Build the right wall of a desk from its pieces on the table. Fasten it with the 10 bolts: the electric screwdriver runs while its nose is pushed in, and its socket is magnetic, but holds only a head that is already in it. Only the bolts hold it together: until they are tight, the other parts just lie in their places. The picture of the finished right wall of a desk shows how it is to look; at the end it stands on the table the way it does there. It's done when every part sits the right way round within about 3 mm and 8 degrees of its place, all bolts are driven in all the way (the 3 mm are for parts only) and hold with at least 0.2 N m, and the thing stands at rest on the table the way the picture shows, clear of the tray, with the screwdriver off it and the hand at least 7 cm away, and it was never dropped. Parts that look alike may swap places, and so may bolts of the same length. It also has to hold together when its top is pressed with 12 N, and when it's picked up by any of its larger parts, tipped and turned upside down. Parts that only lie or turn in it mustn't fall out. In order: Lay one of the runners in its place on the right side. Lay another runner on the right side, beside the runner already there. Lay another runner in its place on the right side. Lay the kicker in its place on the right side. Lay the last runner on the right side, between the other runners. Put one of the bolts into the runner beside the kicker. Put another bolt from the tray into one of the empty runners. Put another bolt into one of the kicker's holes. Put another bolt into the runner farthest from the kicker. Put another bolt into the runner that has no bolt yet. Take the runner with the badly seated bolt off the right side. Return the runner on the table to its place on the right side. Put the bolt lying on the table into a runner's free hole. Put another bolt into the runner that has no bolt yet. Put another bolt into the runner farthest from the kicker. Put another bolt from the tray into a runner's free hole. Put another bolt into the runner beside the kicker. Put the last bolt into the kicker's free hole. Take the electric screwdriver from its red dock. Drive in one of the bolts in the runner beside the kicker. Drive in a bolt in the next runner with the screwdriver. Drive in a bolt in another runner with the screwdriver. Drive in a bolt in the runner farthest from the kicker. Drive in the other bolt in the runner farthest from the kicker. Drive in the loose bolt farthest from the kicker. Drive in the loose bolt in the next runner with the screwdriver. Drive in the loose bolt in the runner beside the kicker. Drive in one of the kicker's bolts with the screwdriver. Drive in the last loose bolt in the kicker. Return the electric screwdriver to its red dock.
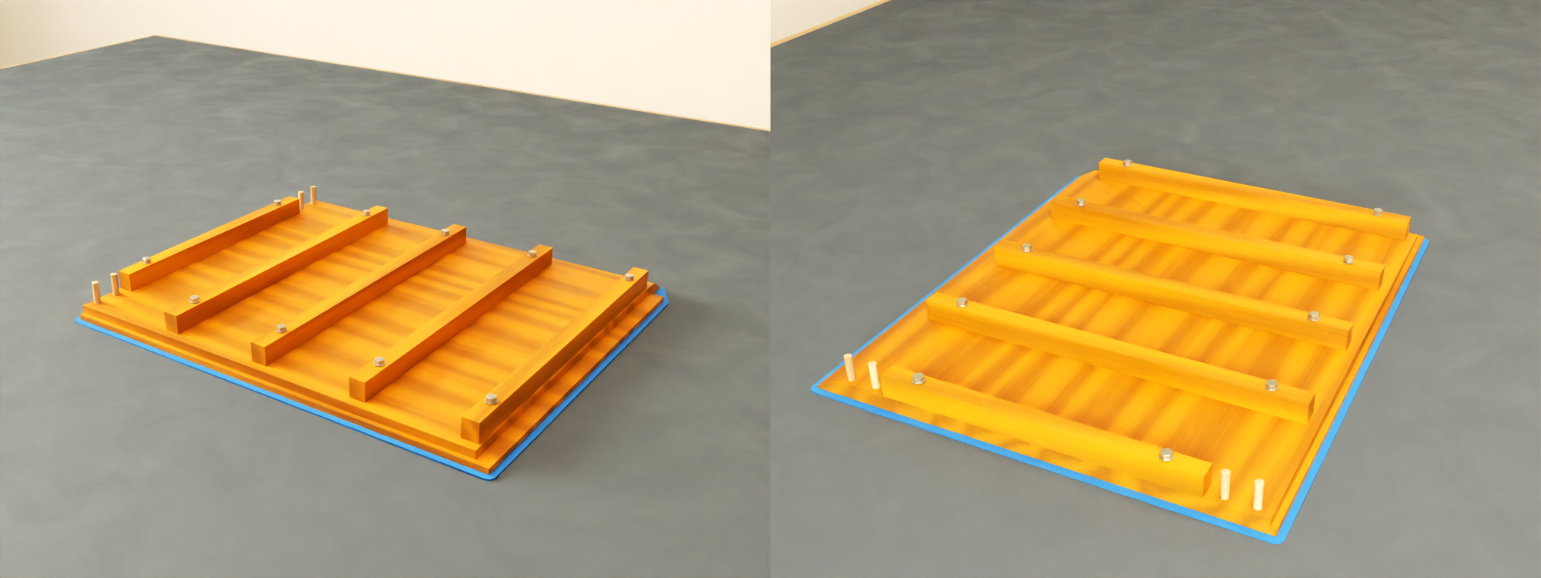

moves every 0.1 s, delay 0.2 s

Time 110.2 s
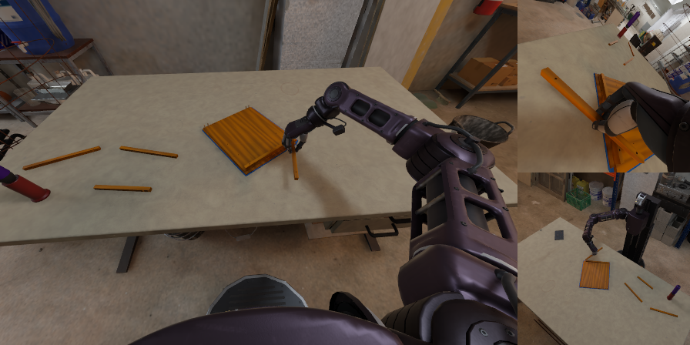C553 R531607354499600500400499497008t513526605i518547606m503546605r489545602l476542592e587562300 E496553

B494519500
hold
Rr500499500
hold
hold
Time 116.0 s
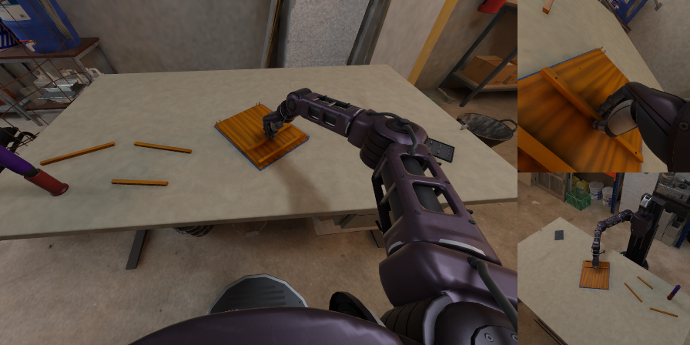C553 R513615382500600500432500573008t513526605i518546606m503547605r490545603l477542592e566561310 E496553

hold
Re501519497
hold
R501500499
hold
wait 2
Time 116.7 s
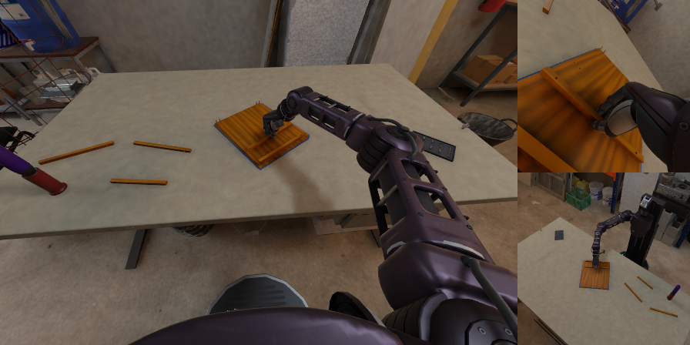C553 R514614382500600500432500573008t513526605i518546606m503547605r490545603l477542592e566565310 E496553

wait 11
R499500499501501500500
R499500500501502499500
R499499500501501499500
hold
hold
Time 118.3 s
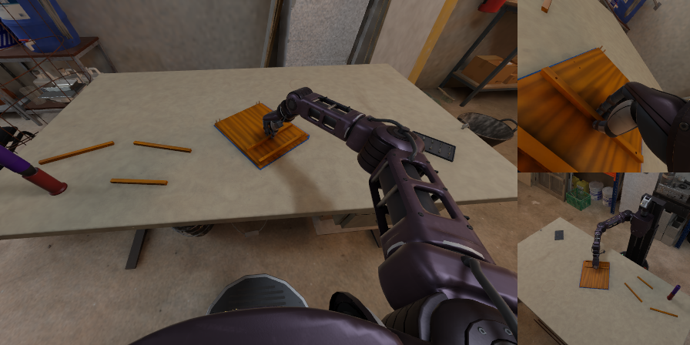C553 R513614382501600501433500574008t513526605i518546606m503547605r490545603l477542592e566565310 E496553

hold
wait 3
Re499509499
hold
hold
hold
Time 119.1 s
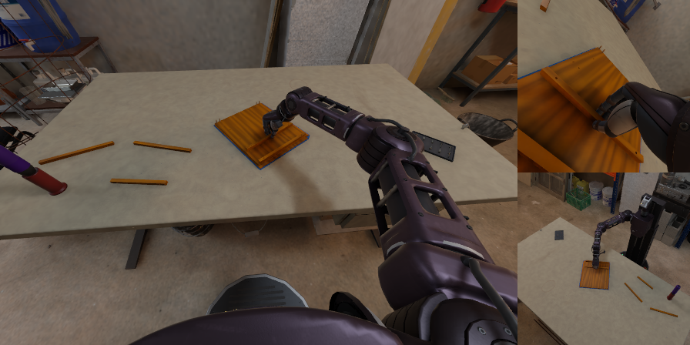C553 R513614382501600501433500574008t513526605i518546606m503547605r490545603l476542592e566567309 E496553

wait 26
R499500499
R499501499
R500502498
R500502498
hold
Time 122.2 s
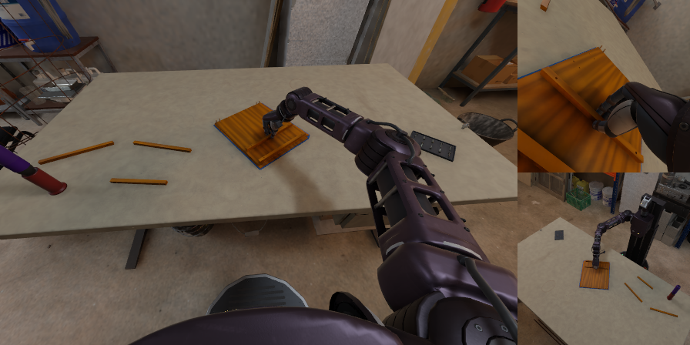C553 R513615382501600501433500574008t513526605i518546606m503547605r490545603l477542592e566567309 E496553

hold
hold
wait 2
Re498508499
hold
hold
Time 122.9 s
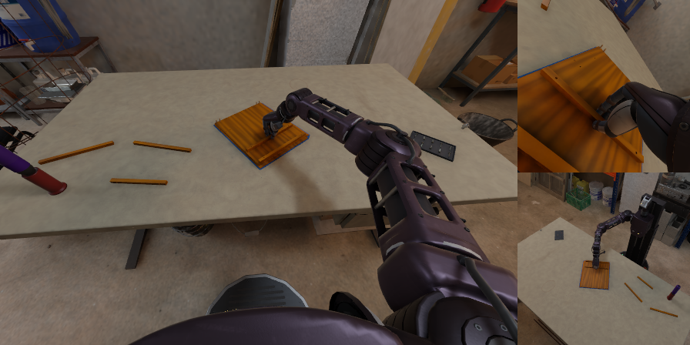C553 R514615382501600501433500574008t513526605i518546606m503547605r490545603l477542592e566568309 E496553

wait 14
Rt500503499i500498499r500499500
Rt499500500i500499500r500499500
Rt500498500i500502500m500502500r500502500l500502500
hold
Ri500502500m500502500r500503500l500502500
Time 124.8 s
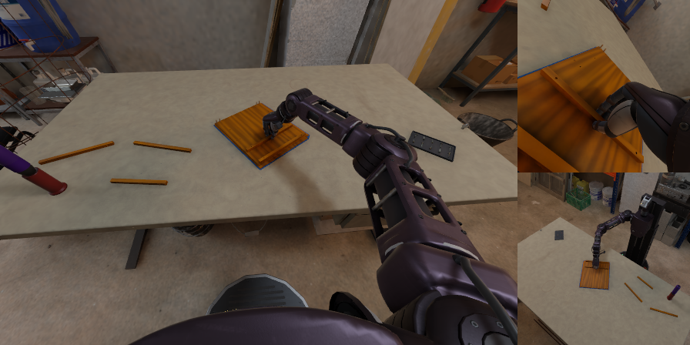C553 R514615382501600501433500574009t512525605i518547606m503547605r490545603l477542592e566569309 E496553

R500499500t500497500i500504500m500504500r500504500l500504500
R500496500t500494500i500511499m500509500r500509499l500516500
R499492500t500496500
R499486499m500507500r500509500
R499481498l501505500
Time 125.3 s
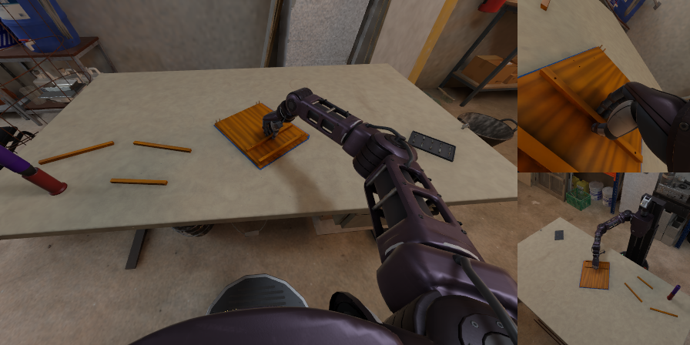C553 R514614382501600501433500574023t512520605i518556605m503555605r490554602l476556592e566569309 E496553

R499481498m500502500
R499485498l500502500
R499490499i499500500
hold
hold
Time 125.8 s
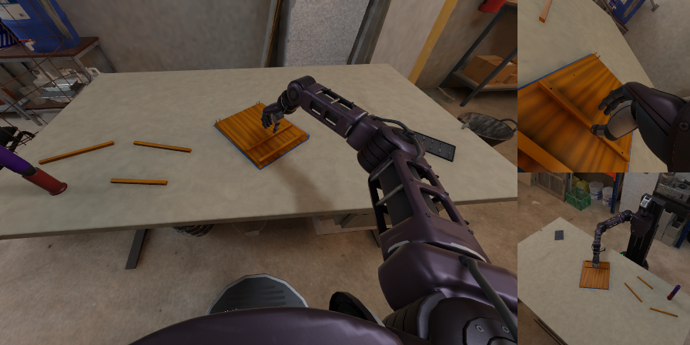C553 R514606381501600501433500574027t512520605i518559605m503559605r490559602l477561592e567565309 E496553

hold
hold
hold
hold
hold
R499499499
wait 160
B502505505
B507514516
B512525528
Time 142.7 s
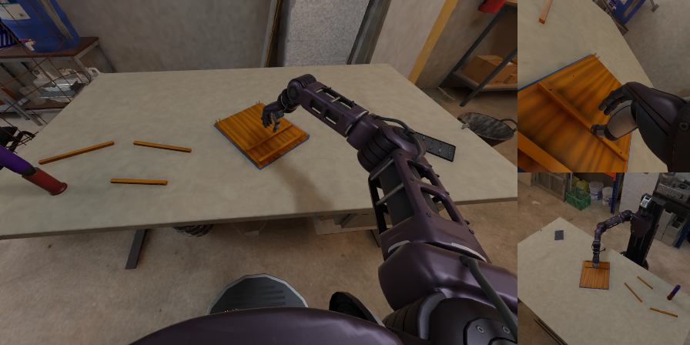C552 R513606382501600501433499574027t512520605i517559605m503559605r490559602l477562592e567565309 E496553

B517535539
B520544548
B523551556
B525557562
B526560565
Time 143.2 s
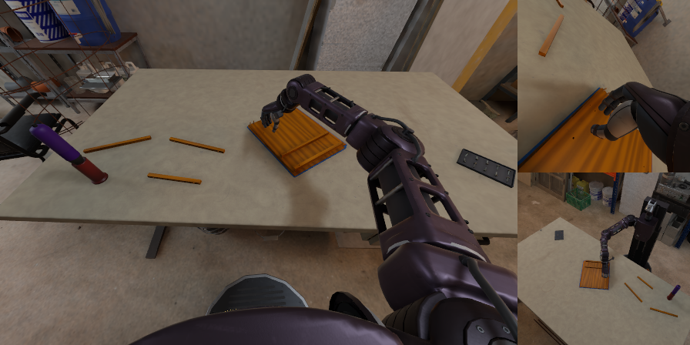C553 R513606382501600501433500574027t512520605i517559605m503559605r490559602l477562592e566565310 E496553

B525560565
B525558564
B524555561
B522549554
B519543547
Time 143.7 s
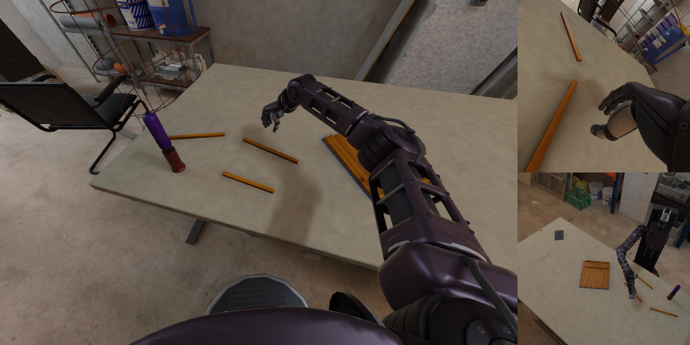C553 R514606381501600501433500574027t512520605i517559605m503559605r490559602l477562592e567565309 E496553

B515533536
B511523526
B506512514
hold
hold
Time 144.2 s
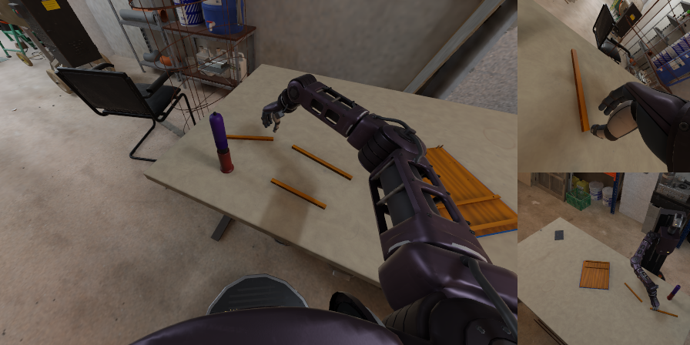C553 R514606381502600501433500574027t512520605i517559605m503559605r490559602l477562592e568565309 E496553

hold
hold
hold
hold
hold
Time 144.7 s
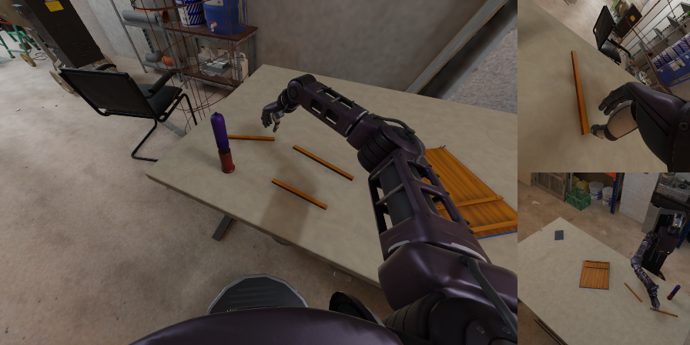C553 R514606381501600501433500574027t512520605i517559605m503559605r490559602l477562592e567565309 E496553

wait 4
Rt500499500i500501500m500501500r500501500
R496499499500502500500
R493499500500505500500t500497500i500502500m500503500r500503500l500502500
R490499500500508500500
R487499500500511500500t500497500i500503500m500503500r500503500l500503500
R483499501500514500500
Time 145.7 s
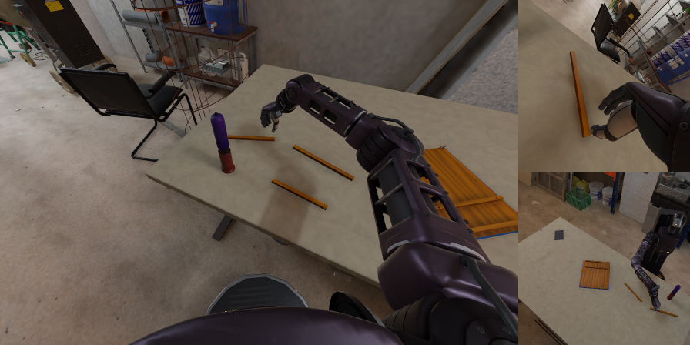C553 R511606382501600501438500578031t512518605i517561605m503561605r490562602l477563592e565565310 E496553

R480499502500516501500t500498500m500502500r500502500l500502500
R480499502500518500500
R482500501500518500500
R482500500501518500500
R483500500501518500500
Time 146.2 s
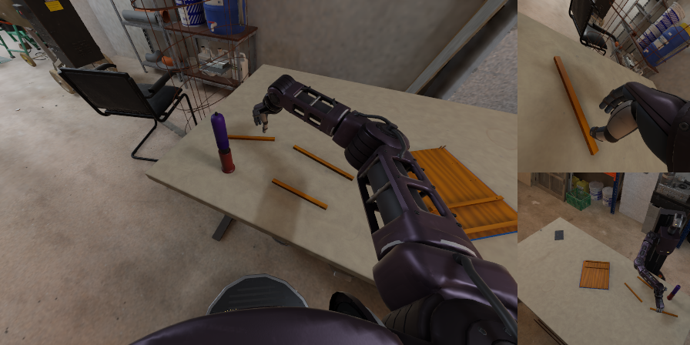C553 R503605383501600500461500592036t512516605i517563605m503564605r490564602l476565592e557564312 E496553

R483500499500518500500
R484501499500517500500
R484503499500516500500
R486505499500514500500
R489507499500510500500
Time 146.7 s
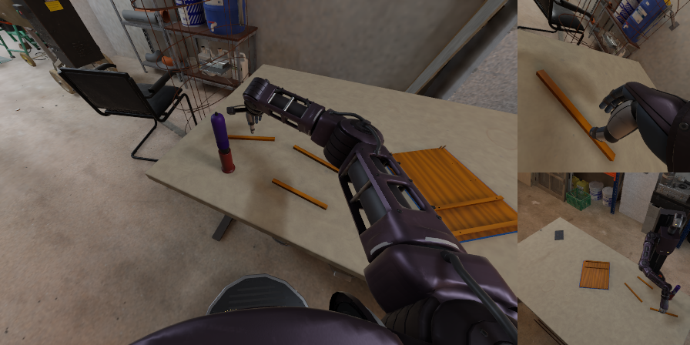C553 R494606383500600500493500600036t512515605i517563605m503564605r490564602l476565592e545564314 E496553

R491507499501507500500
R495507499501504500500
R497505499500502500500
R499503499
hold
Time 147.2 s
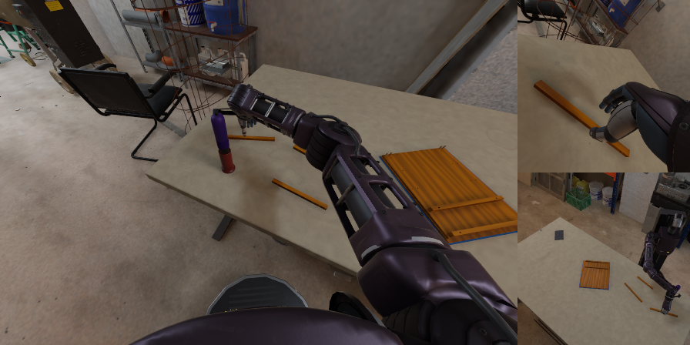C553 R490610383500600500508500600036t512515605i517563605m503564605r490564602l476565592e539566314 E496553

hold
hold
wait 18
Re501496501
R499500495
R498502490
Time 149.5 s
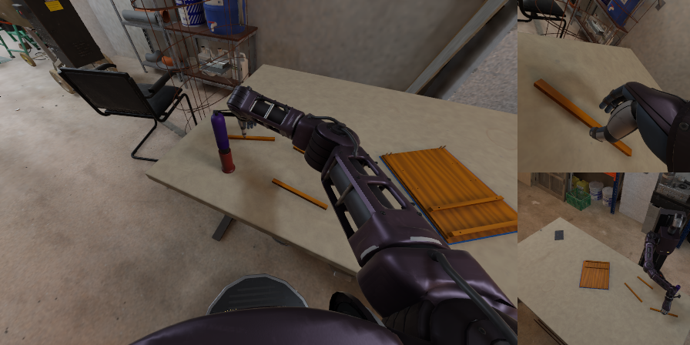C553 R490610383500600500508500600036t512515605i517563605m503564605r490564602l476565592e539565314 E496553

R498505488e508497500
R498508487
R498508491
R499507496
R499505500
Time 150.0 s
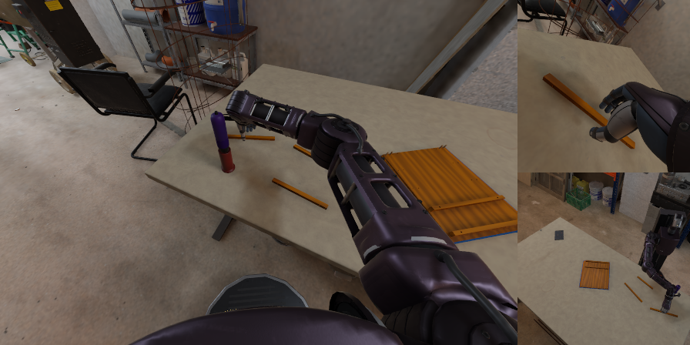C553 R489613378500600501508499600036t512515605i517563605m503564605r490564602l476565592e543565314 E496553

R500503501
R500502501
R500501502
R500501503
R500502503
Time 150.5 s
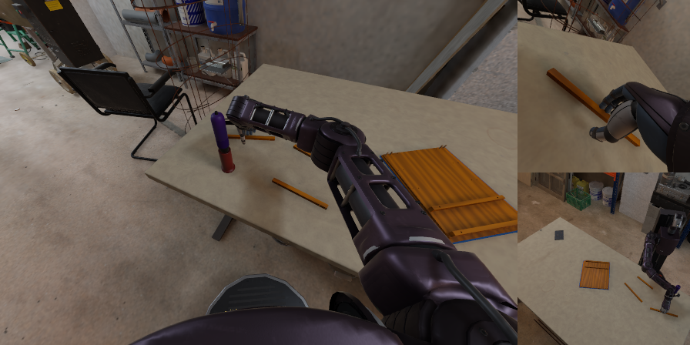C553 R489615379500600500508500600036t512515605i517563605m503564605r490564602l476565592e542566314 E496553

R499502502m500500501
R499501503m500500501
R500501503
R500501503
R500501503
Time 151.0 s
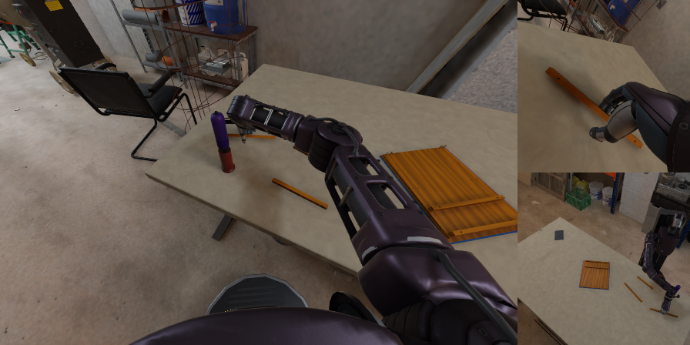C553 R489616381500600500508500600036t512515605i517563605m503564605r490564602l476565592e540566314 E496553

R500501503t500503500i500497500m500497500r500497500l500498500
R500501505t501508499
R500500507t502519495i500491498m500495498r500496500l500496500
R500499507t503529490i500485496m500492497
R499499505t503528489i500484496m500491497
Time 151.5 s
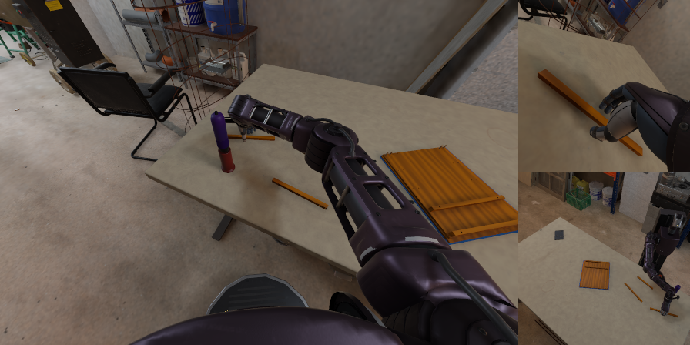C553 R490617384500600500508500600029t513520604i517561605m503561606r490562602l476564592e538566314 E496553

R499499502t499486504i500505502m500501502
Rt498477506i500508502m500504502
Rt498473506i500509502m500505502
Rt499485502i500503501
Rt500499500
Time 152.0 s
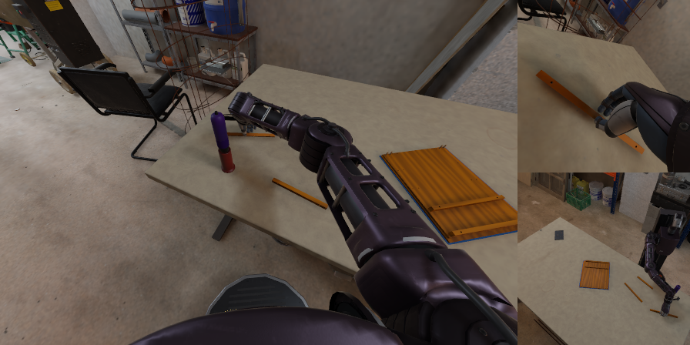C553 R490616386500600500508500600024t513522604i517558605m503558605r490560602l476561592e536566314 E496553

Rt501505499i500498500
Rt501506499
hold
Rt500502500
hold
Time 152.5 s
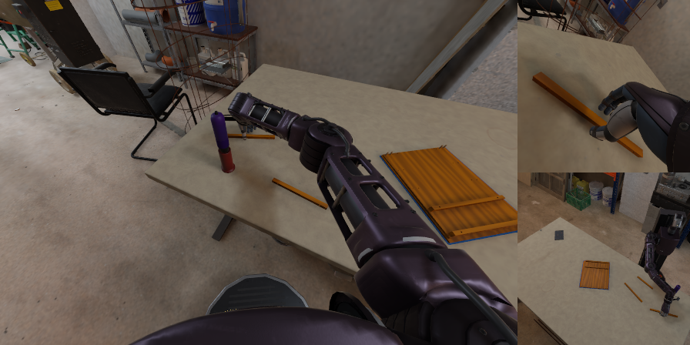C553 R490616386500600500508500600028t513519605i518559606m503560605r490560602l476561592e536566314 E496553

hold
Rt500499500i500501500m500501500r500501500l501501500
R499497499
R499495499t500497500i500503500m500503500r500503500l500503500
R499493498
R499493497t500497500i500503500m500503500r500503500l500503500
R499493497
R500494498
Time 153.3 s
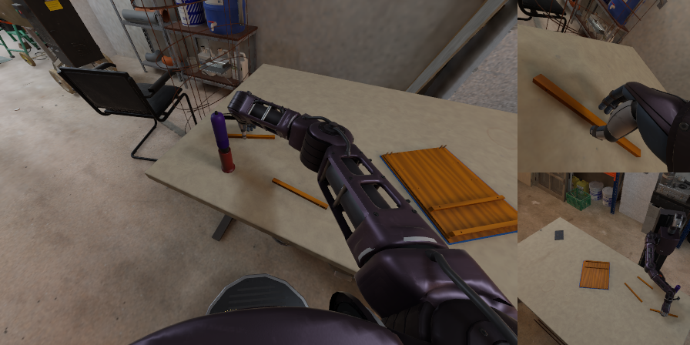C553 R489614385500600500508500600033t513517605i518562606m503562605r490563602l477564592e537565314 E496553

R500496499
hold
hold
hold
hold
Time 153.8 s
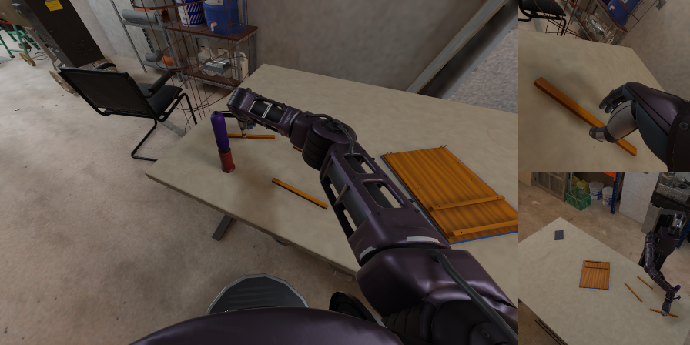C553 R489613385500600500508500600036t513515605i518563606m503564605r490564602l477565592e537564314 E496553

R499499495500499500500
R499498491500498500500
R500498489500498500500
R500501488500498500500e511498500
R500504491
R499505496
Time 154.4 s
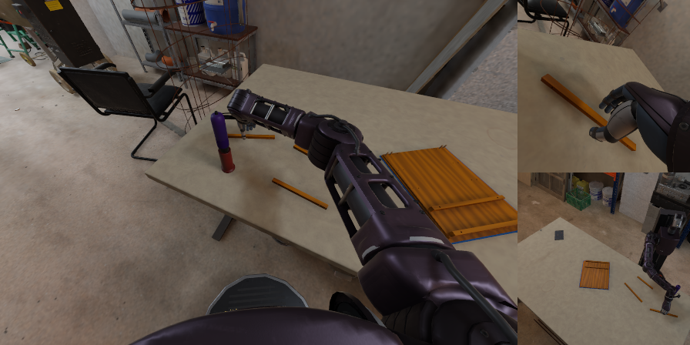C553 R489613381500600500505500600036t513515605i518563606m503564605r490564602l477565592e542565314 E496553

R500505499
R500503500
R500502500
R500502501
R500502502
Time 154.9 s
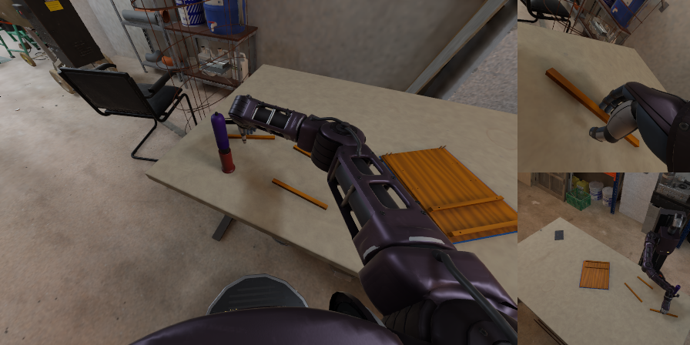C553 R490616380500600500505500600036t513515605i518563606m503564605r490564602l477565592e542566314 E496553

R500503502
R499503502
R499503502
R499503502
R499503502i500500499
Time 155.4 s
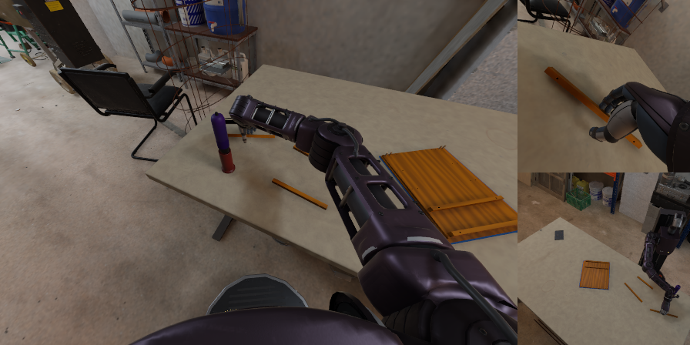C553 R490617382500600500505500600037t513515605i518564606m503564605r490564602l477565592e541566314 E496553

R499502502
R499502503t500502500i500499499r500498500l500499500
R500501505t500509499i500495500m500498500r500494500l500494500
R500499507t501510499i500495500r500496500l500496500
R500498507t501509498i500495500m500497499
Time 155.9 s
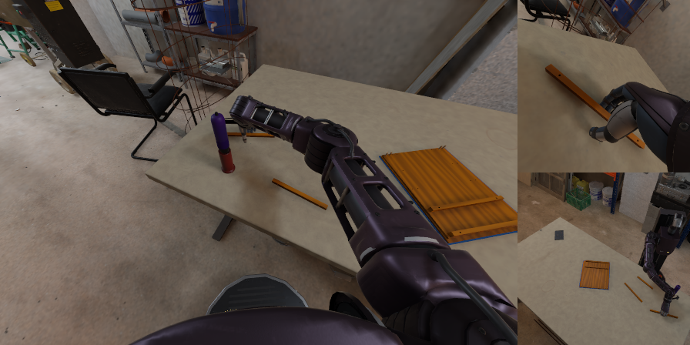C553 R490618384500600500505500600034t513517605i518563605m503564605r490562602l477564592e538567313 E496553

R500498505t501508498i500495499m500496499
R500499502t499495501i500500501m500497500
Ri500501501
hold
hold
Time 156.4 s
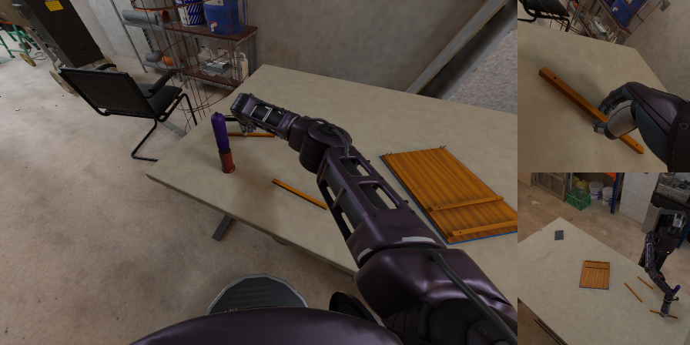C553 R490618387500600500505500600026t513521604i518559606m503559605r490560602l477561592e536566313 E496553

Rt500499500
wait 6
R499499500
R500500501
R500500501
R500499501
hold
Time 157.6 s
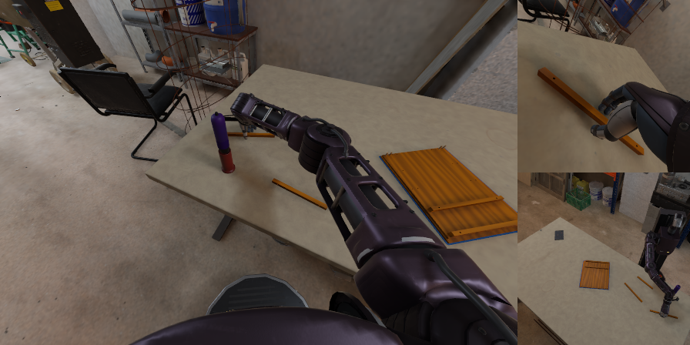C553 R490618387500600500505500600028t512519604i518559606m503559605r490560602l477561592e535566313 E496553

hold
R499500499t500505500i500494500m500495500r500495500l500496500
Ri500493500r500494500
Rt500505500i500493500m500495500r500494500l500495500
Rt500504500i500493499m500495500r500494500l500495500
Rt500504500i500493500m500495500r500494500l500494500
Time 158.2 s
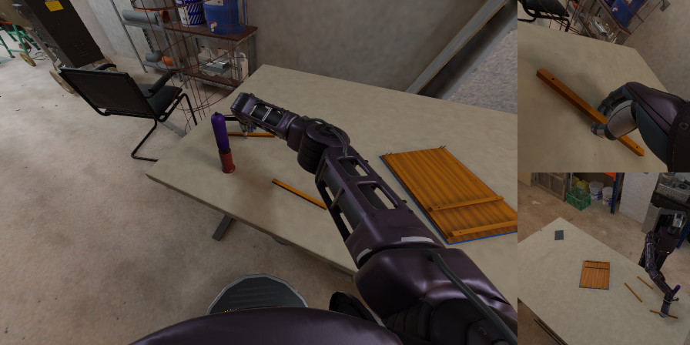C553 R490618388500600500505500600019t512523605i518554606m503555605r490555603l477558592e535566313 E496553

Rt500504500i500494500m500495500r500494500l500494500
Rt500505500i500494500m500495500r500494500l500494500
Rt500500499i500500499m500495500r500494499l500494500
R500499499m500495500r500499499l500494500
R500496499m500494500
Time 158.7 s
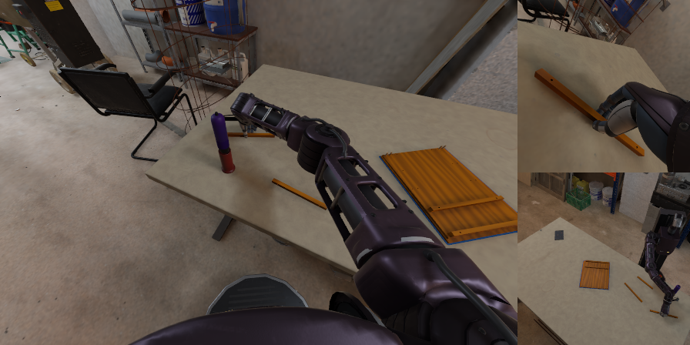C553 R490618388500600500505500600009t512527605i518547606m503548605r490547603l477549592e535566313 E496553

R499492499t500506499i500495499m500500499r500499500l500495499
R499486499t500507499r500501500
R499481499
R499479499m500499499r500499500
R499480499r500499500
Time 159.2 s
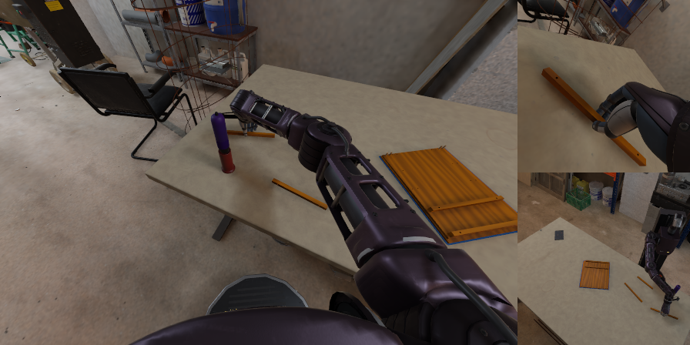C553 R490614388500600500505500600008t512526604i518547606m503547605r490546602l476542591e536564314 E496553

R499484499
R499488499
R499494498
hold
Rt501505499
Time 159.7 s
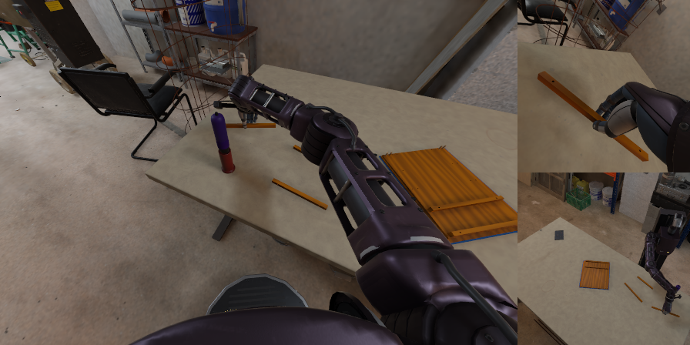C553 R490605388500600500505500600008t512526605i518546606m503547605r489546602l476542591e537560314 E496553

hold
hold
hold
Rm500499500
hold
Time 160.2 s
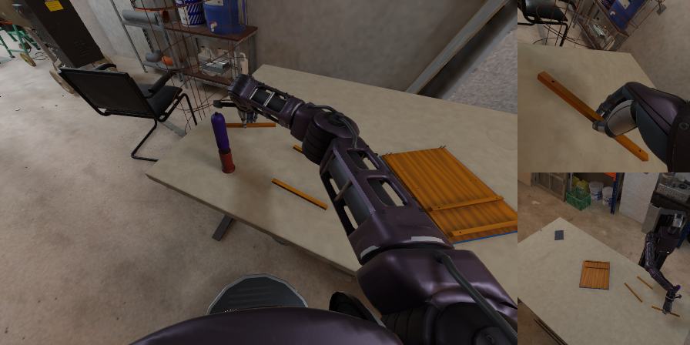C553 R490605388500600500505500600008t512526605i518546606m503547605r490546602l476542591e537560314 E496553

hold
hold
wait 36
B502498493
B505494481
B509490466
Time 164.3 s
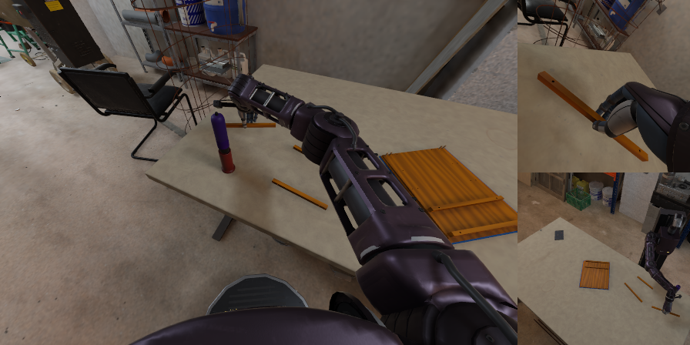C553 R490605388500600500505500600008t512526605i518546606m503547605r490546602l476542591e537560315 E496553

B512486452
B515483441
B517480433
B518479429
B518478427
